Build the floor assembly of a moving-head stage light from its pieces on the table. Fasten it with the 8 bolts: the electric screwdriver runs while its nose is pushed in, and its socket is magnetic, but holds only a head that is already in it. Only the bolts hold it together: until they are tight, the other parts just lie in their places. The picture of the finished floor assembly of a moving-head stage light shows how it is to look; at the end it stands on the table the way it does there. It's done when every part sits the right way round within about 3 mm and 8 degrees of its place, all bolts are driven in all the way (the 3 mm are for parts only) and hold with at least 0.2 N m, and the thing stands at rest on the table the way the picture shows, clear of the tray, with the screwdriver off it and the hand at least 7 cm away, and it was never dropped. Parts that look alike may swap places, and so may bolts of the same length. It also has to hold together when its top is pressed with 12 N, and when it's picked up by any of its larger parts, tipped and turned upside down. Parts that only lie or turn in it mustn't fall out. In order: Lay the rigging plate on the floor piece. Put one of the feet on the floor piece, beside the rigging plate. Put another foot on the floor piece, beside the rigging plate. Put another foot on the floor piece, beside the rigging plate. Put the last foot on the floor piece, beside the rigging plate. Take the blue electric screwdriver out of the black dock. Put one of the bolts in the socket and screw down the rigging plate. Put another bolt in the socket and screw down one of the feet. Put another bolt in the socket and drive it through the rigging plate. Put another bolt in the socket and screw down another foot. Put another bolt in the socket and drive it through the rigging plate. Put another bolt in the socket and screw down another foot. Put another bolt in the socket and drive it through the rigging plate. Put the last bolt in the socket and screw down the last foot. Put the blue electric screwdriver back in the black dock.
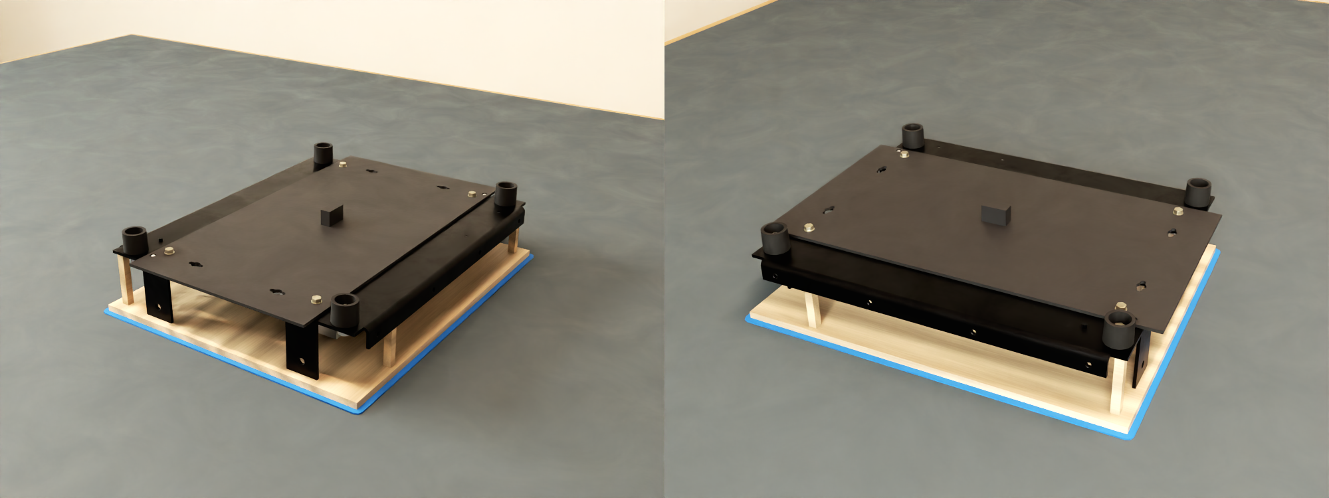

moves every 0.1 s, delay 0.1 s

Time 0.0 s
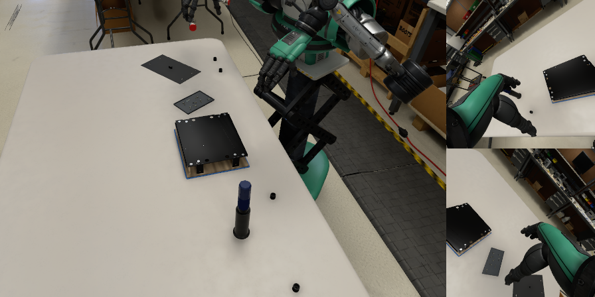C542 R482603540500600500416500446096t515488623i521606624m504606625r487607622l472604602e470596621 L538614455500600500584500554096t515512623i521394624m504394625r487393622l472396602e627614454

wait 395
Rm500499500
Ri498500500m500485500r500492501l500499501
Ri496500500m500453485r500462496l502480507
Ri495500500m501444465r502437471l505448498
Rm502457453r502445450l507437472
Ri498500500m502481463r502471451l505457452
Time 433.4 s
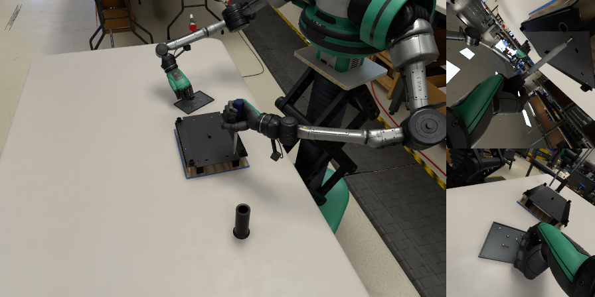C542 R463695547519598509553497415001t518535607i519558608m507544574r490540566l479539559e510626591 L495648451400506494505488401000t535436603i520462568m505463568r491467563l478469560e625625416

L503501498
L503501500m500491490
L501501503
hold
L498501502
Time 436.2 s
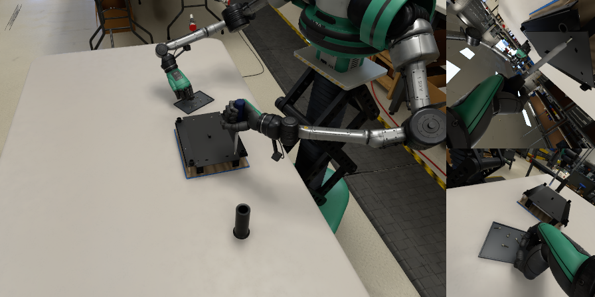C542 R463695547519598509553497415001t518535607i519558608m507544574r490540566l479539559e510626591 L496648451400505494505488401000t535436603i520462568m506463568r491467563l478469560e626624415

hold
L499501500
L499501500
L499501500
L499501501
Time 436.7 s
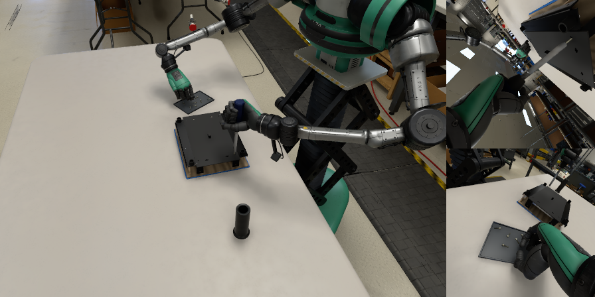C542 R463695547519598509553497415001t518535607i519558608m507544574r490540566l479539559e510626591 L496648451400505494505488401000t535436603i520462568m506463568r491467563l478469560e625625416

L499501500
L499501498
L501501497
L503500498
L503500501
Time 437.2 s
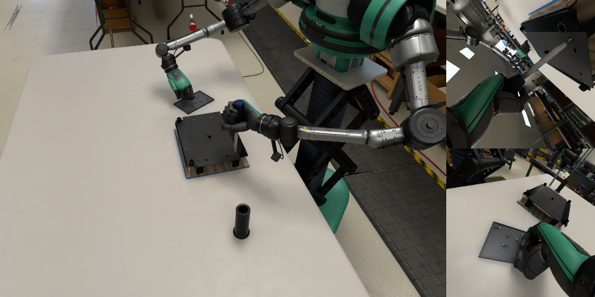C542 R463695547519598509553497415001t518535607i519558608m507544574r490540566l479539559e510626591 L496648451400506494505489401000t535436603i520462568m506463568r491467563l478469560e626624415

L501500504
L499500504
L497500501
hold
L499500498
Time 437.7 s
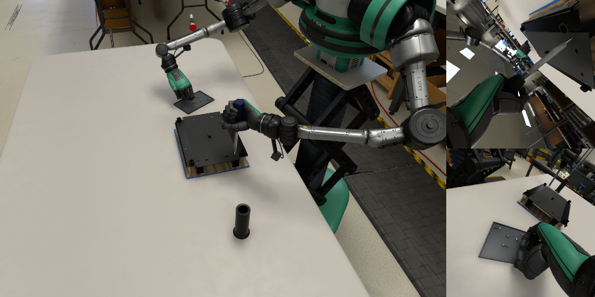C542 R463695547519598509553497415001t518535607i519558608m507544574r490540566l479539559e510626591 L495648451400506494505489401000t535436603i520462567m506463568r491467563l478469560e625624415

L501501498
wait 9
Lm499491491
L500499500
L500496500
L499494500
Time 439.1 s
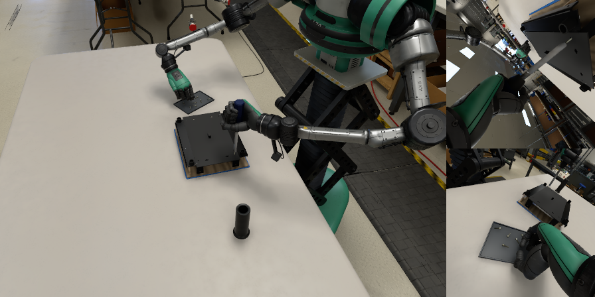C542 R463695547519598509553497415001t518535607i519558608m507544574r490540566l479539559e510626591 L496648451400506494506489401000t535436603i520462568m505463568r491467563l478469560e626624415

L500493500
L501495501
hold
Lm500491490
L500499500
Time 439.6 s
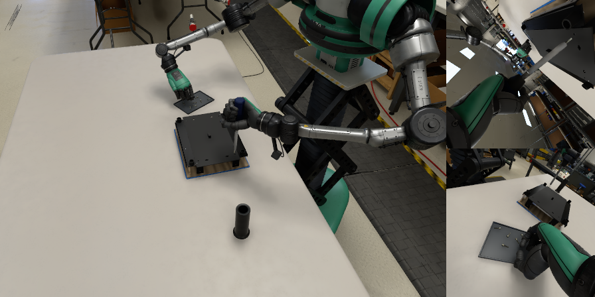C542 R463695547519598509553497415001t518535607i519558608m507544574r490540566l479539559e510626591 L496646451400505494506488401000t535436603i520462568m505463568r491467563l478469560e626624415

hold
hold
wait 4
Lm500491490
hold
hold
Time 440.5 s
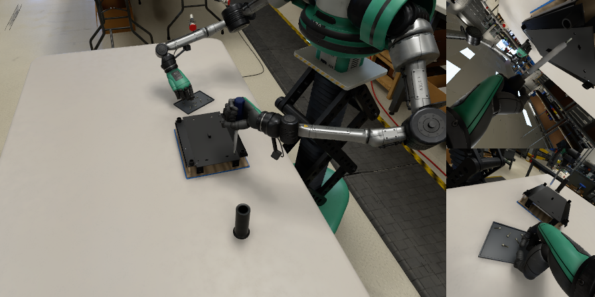C542 R463695547519598509553497415001t518535607i519558608m507544574r490540566l479539559e510626591 L496646451400505494506488401000t535436603i520462568m505463568r491467563l478469560e626624415

hold
hold
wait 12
Lm501491491
hold
hold
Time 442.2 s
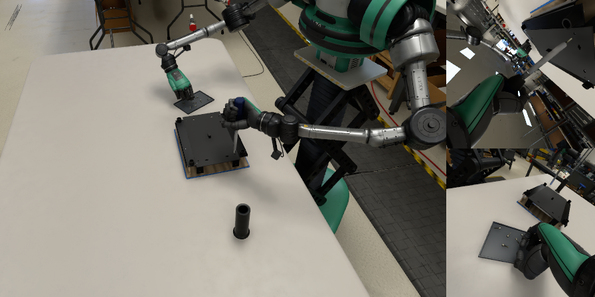C542 R463695547519598509553497415001t518535607i519558608m507544574r490540566l479539559e510626591 L496646451400505494506488401000t535436603i520462568m506463568r491467563l478469560e626624415

hold
hold
Lm499491491
hold
hold
hold
hold
Lm500491490
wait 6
L501500500
L502500500
L502501501
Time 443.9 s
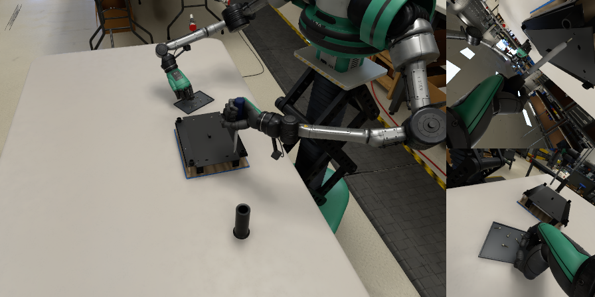C542 R463695547519598509553497415001t518535607i519558608m507544574r490540566l479539559e510626591 L496646451400505494506488401000t535436603i520462568m505463568r491467563l478469560e626624415

L502502501
L501503501
L501502500
L500501500
L500501500
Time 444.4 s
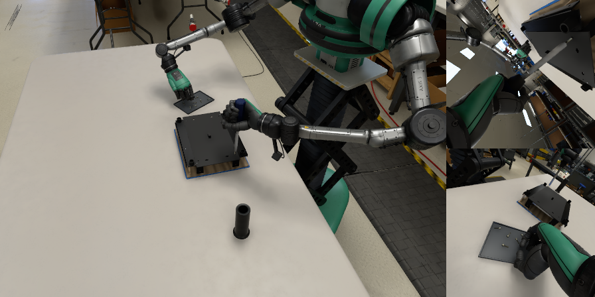C542 R463695547519598509553497415001t518535607i519558608m507544574r490540566l479539559e510626591 L496648451400505494506488401000t535436603i520462568m505463568r491467563l478469560e626625416

L499501501
L499501500
L499501500
L498501501
L498501500
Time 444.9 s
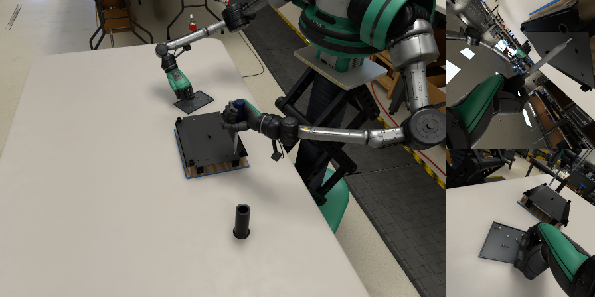C542 R463695547519598509553497415001t518535607i519558608m507544574r490540566l479539559e510626591 L496648452400506494505488401000t535436603i520462567m505463568r491467563l478469560e625625416

L499501498
L501501497
L503500498
L503500501
L501501503
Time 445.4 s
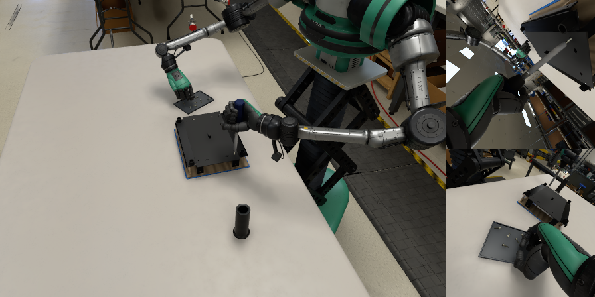C542 R463695547519598509553497415001t518535607i519558608m507544574r490540566l479539559e510626591 L496648451400506494506488401000t535436603i520462568m505463568r491467563l478469560e626624415

L499501503
L498501501
hold
L500499499
hold
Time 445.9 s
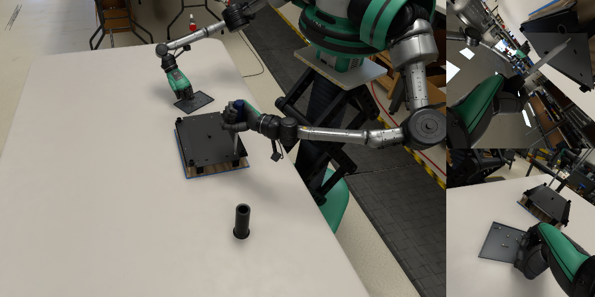C542 R463695547519598509553497415001t518535607i519558608m507544574r490540566l479539559e510626591 L496649451400506494505488401000t535436603i520462567m505463568r491467563l478469560e626625416

hold
L500499500i500493491
hold
hold
hold
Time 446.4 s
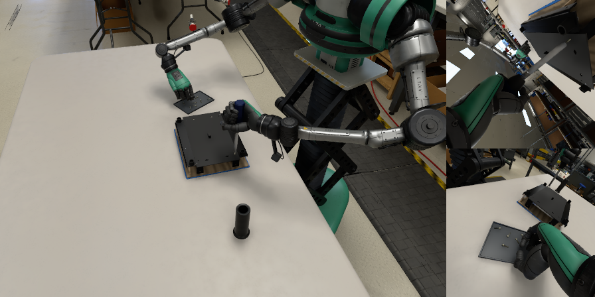C542 R463695547519598509553497415001t518535607i519558608m507544574r490540566l479539559e510626591 L496649451400505494505488401000t535436603i520462568m505463568r491467563l478469560e626625416

Li501493491
hold
hold
hold
hold
L500500500
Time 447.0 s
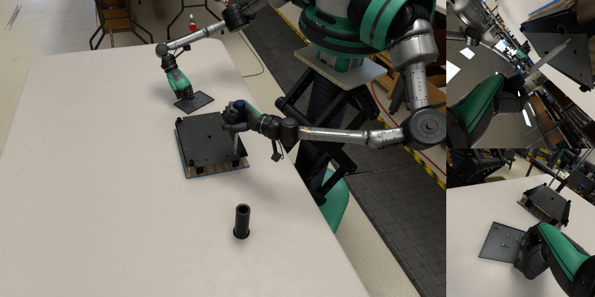C542 R463695547519598509553497415001t518535607i519558608m507544574r490540566l479539559e510626591 L496649451400505494505488401000t535436603i520462567m505463568r491467563l478469560e626625416

L500504500
L500508500
L500510500
L500510500
L500511500
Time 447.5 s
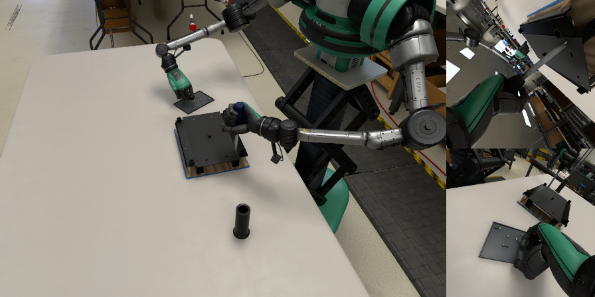C542 R463695547519598509553497415001t518535607i519558608m507544574r490540566l479539559e510626591 L496651452400506494505489401000t535436603i520462567m505463567r491467563l478469560e625627417

Lm500491491
Lr500489489
hold
L501507500
hold
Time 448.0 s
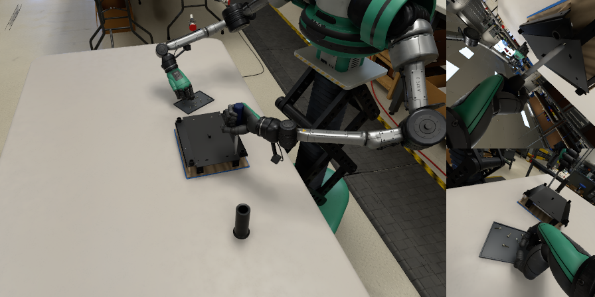C542 R463695547519598509553497415001t518535607i519558608m507544574r490540566l479539559e510626591 L496652451400507494505489401000t535436603i520462568m505463568r491467563l478469560e625626416

hold
Lr499490489
hold
hold
L501507500i501493491
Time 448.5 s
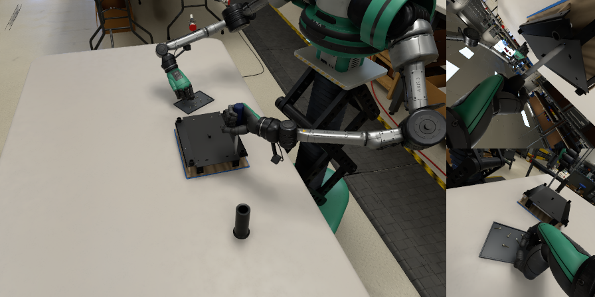C542 R463695547519598509553497415001t518535607i519558608m507544574r490540566l479539559e510626591 L496652451400507494506489401000t535436603i520462568m505463568r491467563l478469560e625626417

hold
Ll500490486
Lr499490489
hold
L501507500
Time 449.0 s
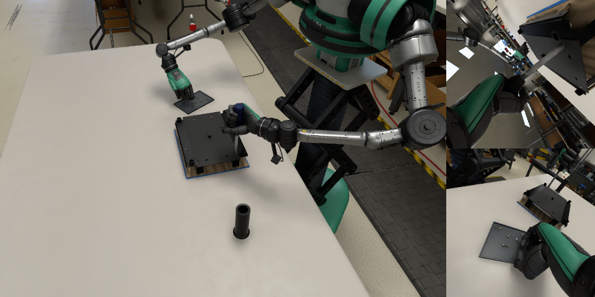C542 R463695547519598509553497415001t518535607i519558608m507544574r490540566l479539559e510626591 L496652451400507494506489401000t535436603i520462568m505463568r491467563l478469560e625626417

hold
hold
Lr498490489
L501507500
hold
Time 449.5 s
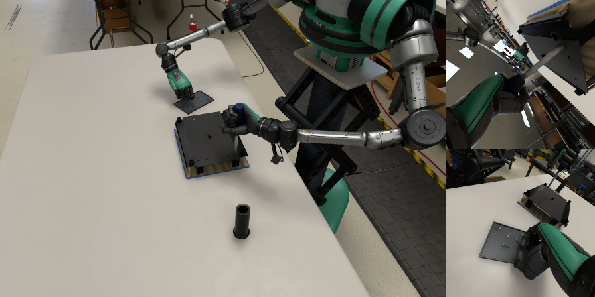C542 R463695547519598509553497415001t518535607i519558608m507544574r490540566l479539559e510626591 L496652451400507494506489401000t535436603i520462568m505463568r490467563l478469560e625626417

Ll500490487
L500507500m500491490
hold
L501507500r499489489
L501507500
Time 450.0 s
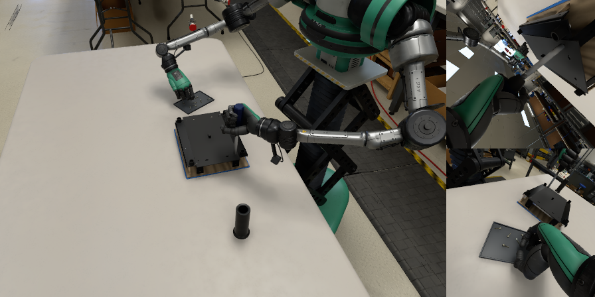C542 R463695547519598509553497415001t518535607i519558608m507544574r490540566l479539559e510626591 L496652451400507494506489401000t535436603i520462568m505463567r490467563l478469560e625626417

hold
hold
L501507500
Lr499489489
hold
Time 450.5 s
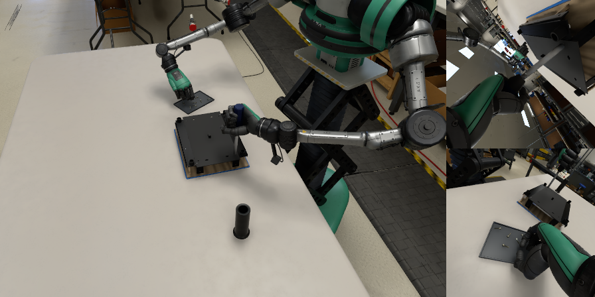C542 R463695547519598509553497415001t518535607i519558608m507544574r490540566l479539559e510626591 L496653451400507494506489401000t535436603i520462568m505463567r491467563l478469560e625627417

L501507500
hold
hold
L501507500l499490487
hold
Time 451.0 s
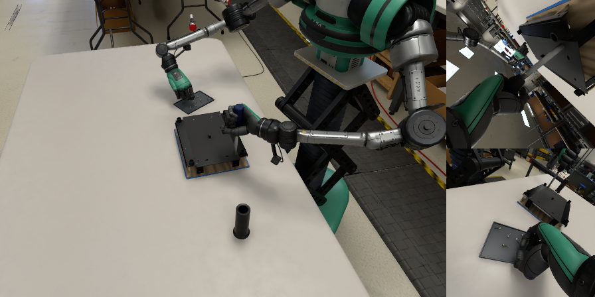C542 R463695547519598509553497415001t518535607i519558608m507544574r490540566l479539559e510626591 L496653451400507494506489401000t535436603i520462568m505463567r491467563l478469560e625627417

Lm500491491r500489489
L501507500
hold
hold
L501508500
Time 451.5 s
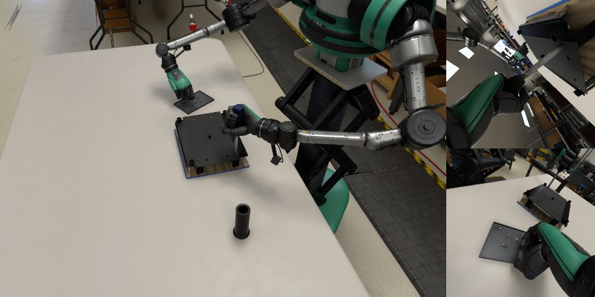C542 R463695547519598509553497415001t518535607i519558608m507544574r490540566l479539559e510626591 L496653451400507494506489401000t535436603i520462568m506463568r491467563l478469560e625627417

hold
L501507500r499490489
hold
hold
Ll500489488
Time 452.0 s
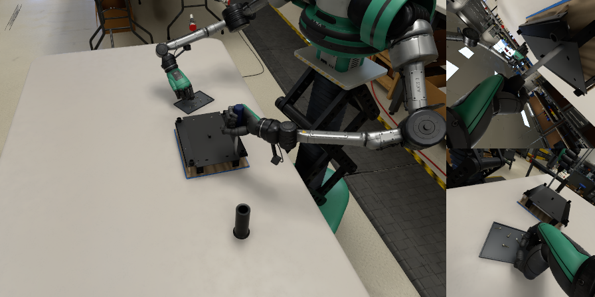C542 R463695547519598509553497415001t518535607i519558608m507544574r490540566l479539559e510626591 L496653451400507493506489401000t535436603i520462567m506463567r491467563l478469560e625627417

hold
hold
Lr498489489
hold
hold
hold
Ll499490487
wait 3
Lr499489489
hold
L501505500
L501502500
L501499500
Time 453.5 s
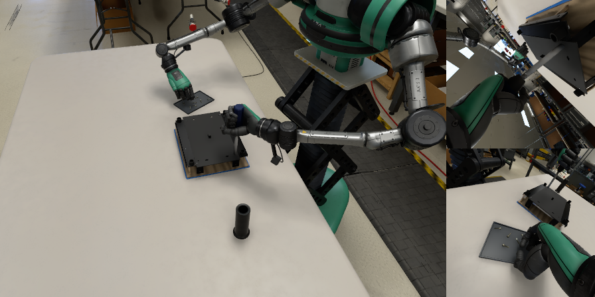C542 R463695547519598509553497415001t518535607i519558608m507544574r490540566l479539559e510626591 L496653451400507494506489401000t535436603i520462568m505463568r490467563l478469561e625627417

L501495500
L501492501r500490489
L500488501
L500485500
L501488500
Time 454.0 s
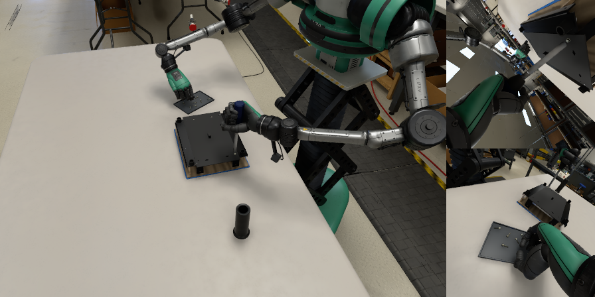C542 R463695547519598509553497415001t518535607i519558608m507544574r490540566l479539559e510626592 L496648451400505494506489401000t535436603i520462568m506463568r491467563l478469561e626625416

L501491500
L500493501m499491490r499490489
hold
hold
hold
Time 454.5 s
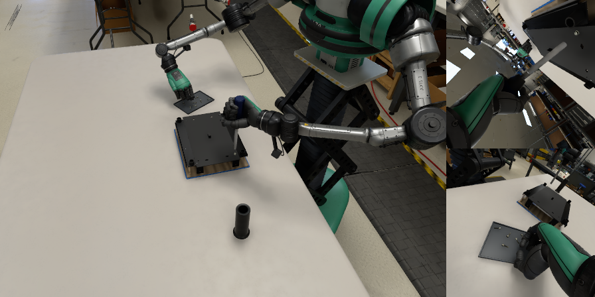C542 R463695547519598509553497415001t518535607i519558608m507544574r490540566l479539559e510626591 L496645452400505494506488401000t535436603i520462568m505463568r491467563l478469560e626623415

hold
Lr498490489
hold
hold
hold
hold
Lm500491491
hold
hold
Lr499490489l499490486
hold
hold
hold
hold
hold
hold
hold
Lm500491490
Lr500490489
Ll500490487
hold
hold
hold
Lr499490489
hold
hold
Lm500491491
hold
Lr498490489
hold
hold
hold
hold
hold
hold
hold
hold
Lr499490489
Ll499490487
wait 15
Lr500490489
hold
hold
hold
hold
Lm499491491
Lr499490489
hold
hold
hold
Lr498490488l500490487
Li500493491
hold
Lm500491491
hold
hold
Li501493491
Lr499490489
hold
hold
hold
hold
hold
Ll499490487
hold
hold
hold
hold
Lm500491491
hold
hold
hold
hold
hold
Lr500489489
hold
hold
hold
hold
hold
Lr499490489
hold
Lr498490489
hold
hold
hold
hold
hold
Lm500491490l500490487
hold
hold
hold
hold
hold
Li501493491
hold
hold
Lm500491491
hold
hold
Lr499489490
hold
hold
Ll499490487
hold
hold
Lr499490489
hold
hold
hold
hold
hold
hold
hold
hold
Lm499491491
hold
hold
hold
hold
hold
hold
Lr499490488
hold
hold
Lm500491491
hold
hold
Li500493491
hold
hold
hold
hold
Li501493491r499490489
hold
hold
hold
hold
hold
Lm500491490
hold
hold
hold
hold
hold
hold
hold
Lm500491491
hold
hold
Ll500490487
hold
hold
hold
hold
hold
hold
hold
hold
hold
hold
hold
hold
Lr499489490
hold
Ll499490487
hold
R501500501
R505501503 Lr498490489
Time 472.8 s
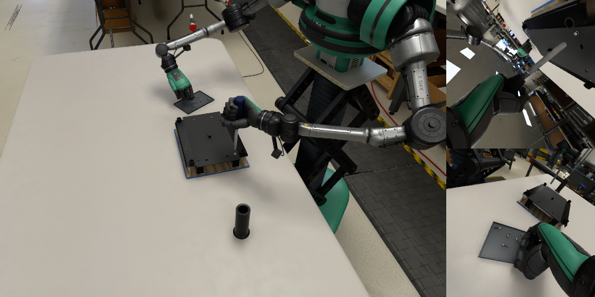C542 R463695547519598509553497415001t518535607i519558608m507544574r490540566l479539559e510626592 L496645452400505494506488401000t535436603i520462568m506463568r491467564l478469560e626623415

R510503506500499500500
R515507509 L501499500
R515511510500499500500
R510511507
R504509503
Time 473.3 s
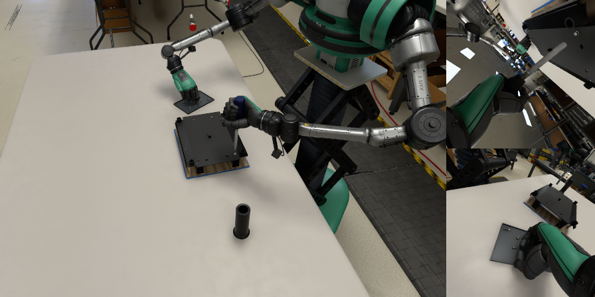C542 R469699551519598509554497416001t518535606i519558608m507544574r490540566l479539559e514628597 L496645452400505494505488401000t535436603i520462568m506463568r490467563l478469560e626623415

hold
Lr499490489
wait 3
Ri499501500
Rt500501501i500498500
Rt500504501i501495500
Lm499491491
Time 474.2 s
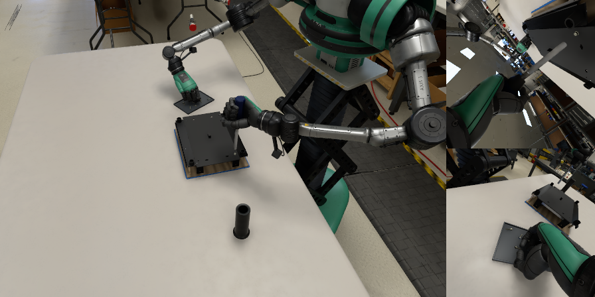C542 R468699551519598509554498416000t518536606i518558608m507544574r490540566l479539559e514628597 L496645451400505494506488401000t535436603i520462568m506463568r490467563l478469560e626623415

Ri501495500 Lr499490489
Ri500496500
Rt500503500
hold
Rt499500499i500498499
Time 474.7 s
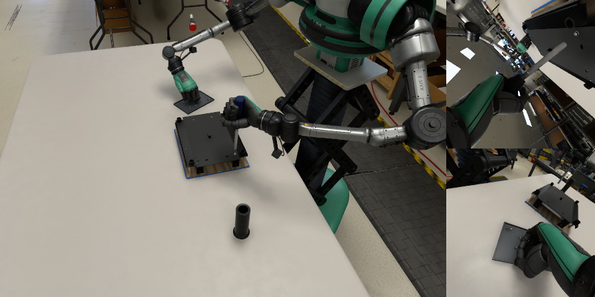C542 R468699551519598509554498416000t518539606i519552608m507544574r490540566l479539559e514628597 L496645451400505494506488401000t535436603i520462568m505463568r491467563l478469560e626623415

R501502499t500503498i501496497m500500498r500501498l500500498 Lm500491491
R501500499t500504498i501495497m500500497r500500497l501500497
R501497499m500500497
R500494500t500505498m500500497r500500497l501501497
R500491500m500500497r500500497
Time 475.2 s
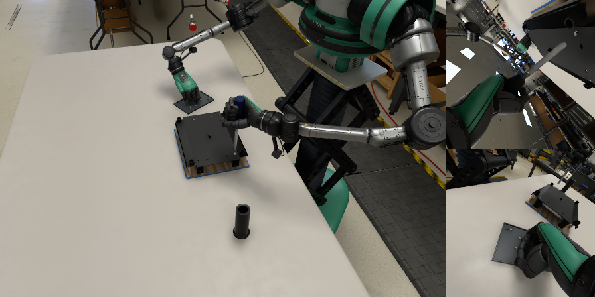C542 R469698551519598509554498416000t518539606i519551608m507544571r491540563l479539557e514628597 L496645451400505494506488401000t535436603i520462568m505463568r491467563l478469560e626623415

R500493500i501495497m500500497l500500498
Rm500500497r500500497l500500498 Lr500490488
Rm500500497l500500498
Rm500500497r499501497l500501498
Rm500500497l500501498
